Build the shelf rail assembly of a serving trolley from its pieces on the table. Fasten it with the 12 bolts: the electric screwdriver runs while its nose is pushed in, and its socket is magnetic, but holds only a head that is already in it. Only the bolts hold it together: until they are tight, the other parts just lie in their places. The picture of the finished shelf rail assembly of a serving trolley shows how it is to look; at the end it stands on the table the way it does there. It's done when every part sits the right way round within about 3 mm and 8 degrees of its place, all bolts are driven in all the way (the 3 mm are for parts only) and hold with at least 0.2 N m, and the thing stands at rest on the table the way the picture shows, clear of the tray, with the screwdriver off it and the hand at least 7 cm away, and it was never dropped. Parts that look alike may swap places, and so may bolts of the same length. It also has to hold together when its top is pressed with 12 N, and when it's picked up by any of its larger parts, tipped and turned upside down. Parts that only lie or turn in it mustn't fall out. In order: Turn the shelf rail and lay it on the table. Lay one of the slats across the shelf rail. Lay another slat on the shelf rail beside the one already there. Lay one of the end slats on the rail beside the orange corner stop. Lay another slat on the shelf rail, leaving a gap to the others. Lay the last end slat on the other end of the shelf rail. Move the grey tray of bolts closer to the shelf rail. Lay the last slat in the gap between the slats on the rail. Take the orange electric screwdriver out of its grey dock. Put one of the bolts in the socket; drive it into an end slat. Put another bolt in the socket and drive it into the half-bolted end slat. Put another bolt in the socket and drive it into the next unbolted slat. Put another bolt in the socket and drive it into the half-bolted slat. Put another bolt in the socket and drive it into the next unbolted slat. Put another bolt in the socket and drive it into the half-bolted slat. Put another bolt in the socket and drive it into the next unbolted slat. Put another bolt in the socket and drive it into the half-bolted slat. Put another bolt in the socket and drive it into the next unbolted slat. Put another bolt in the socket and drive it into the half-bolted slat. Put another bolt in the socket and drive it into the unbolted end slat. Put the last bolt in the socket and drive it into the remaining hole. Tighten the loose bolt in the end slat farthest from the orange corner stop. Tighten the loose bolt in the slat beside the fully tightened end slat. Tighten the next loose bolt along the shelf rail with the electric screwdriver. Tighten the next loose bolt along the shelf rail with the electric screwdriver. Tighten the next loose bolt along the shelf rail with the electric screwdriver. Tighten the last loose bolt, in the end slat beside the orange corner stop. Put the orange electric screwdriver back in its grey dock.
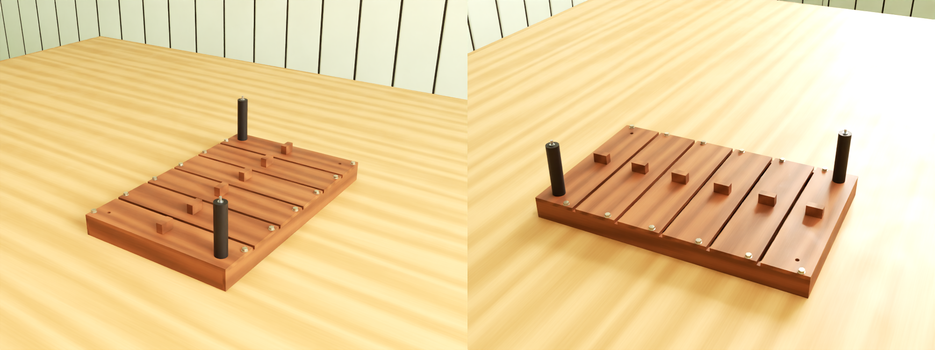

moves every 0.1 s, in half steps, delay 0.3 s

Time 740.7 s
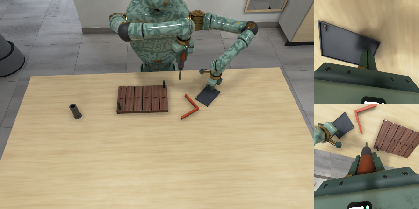C555 R532727481500600498414499449034e460686493 L585796488500600501557499582001e632716535

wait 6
L499500502
L499494504
L495486502501498503500
L489478500502498507500
L481476499502494518500
L467474498503488531500
L454474497505484543500
L446476496508482550500
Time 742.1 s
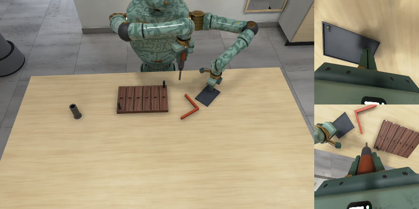C555 R532727481500600498414499449034e460686493 L584794488498600502556500583001e632716535

L440476494510480558500
L438474493513480561500
L436472492514480562500
L435472490516482562500
L438472488519484561500
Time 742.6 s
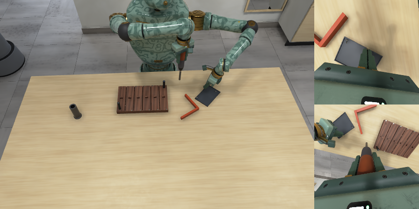C555 R532727481500600498414499449034e460686493 L571788487460592505541513590001e634718540

L442470488520486559500
L444470491520486559500
L444468491521488560500
L445468491521490556500
L448472495518494546500e484528470
